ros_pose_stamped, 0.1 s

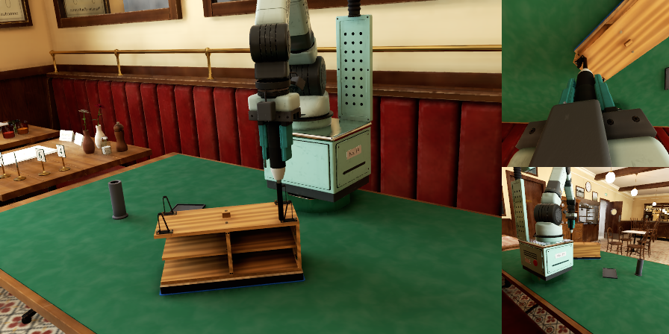R 413 199 288, 1 0 -100, 24 -97 0, 33. Camera 1178 846 573, -69 -66 -30, -67 74 -8
pose: {position: {x: 0.4126, y: 0.1990, z: 0.2876}, orientation: {x: -0.993, y: -0.121, z: -0.003, w: 0.001}}
gripper: {position: 0.0330}

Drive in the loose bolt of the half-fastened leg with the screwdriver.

pose: {position: {x: 0.4117, y: 0.1985, z: 0.2826}, orientation: {x: -0.993, y: -0.121, z: -0.001, w: 0.001}}
gripper: {position: 0.0004}
